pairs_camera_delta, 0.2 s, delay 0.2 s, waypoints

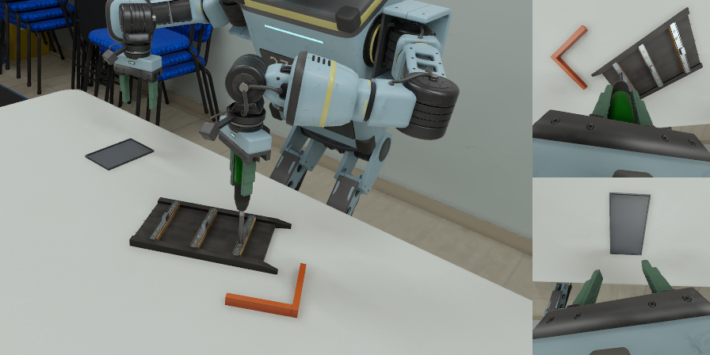R -323 -196 1409, -7 86 50, -92 -26 31, 70. L -47 12 1045, -8 87 50, -52 -46 72, 31. Base. Camera 1461, 8 -86 -50

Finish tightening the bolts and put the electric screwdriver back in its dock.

R: position x=+0 y=+0 z=+0 rotation rx=+0.0 ry=+0.3 rz=-0.1 | L: position x=+0 y=+0 z=+4 rotation rx=+0.4 ry=+0.2 rz=-0.3 grip=-31 | base forward=+0 left=+0 turn_left=+0.0
